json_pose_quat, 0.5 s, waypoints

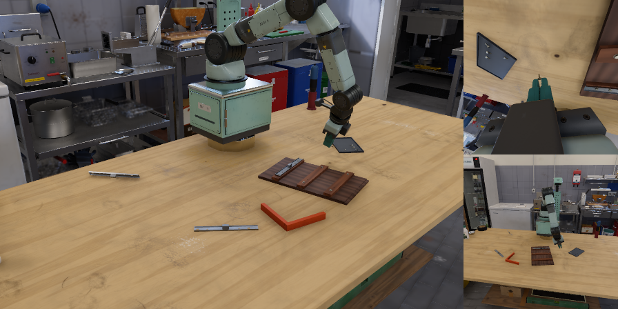R 353 156 69, -41 23 -88, 18 -93 -33, 5. Camera 1220 -1065 647, -69 60 -40, 66 75 0
{"arm": {"position": [0.353, 0.156, 0.069], "rotation": [0.144, -0.962, -0.124, 0.196], "gripper": 0.005}}

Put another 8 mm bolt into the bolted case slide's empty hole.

{"arm": {"position": [0.363, 0.074, 0.072], "rotation": [0.246, -0.914, 0.119, 0.299]}}
